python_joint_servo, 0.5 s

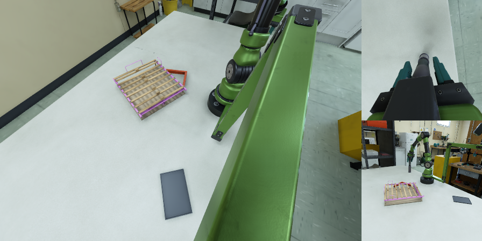R joints 56 9 -40 115 0 44 -21, -19 -416 170, -1 -33 -94, -100 4 0, 55. Camera 12 444 528, 23 -41 -88, -87 -49 0
arm.servo_j([0.981, 0.165, -0.696, 2.012, -0.004, 0.774, -0.369])
arm.gripper.move(0.055)

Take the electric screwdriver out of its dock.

arm.servo_j([0.943, 0.190, -0.747, 1.998, 0.038, 0.776, -0.406])
arm.gripper.move(0.015)
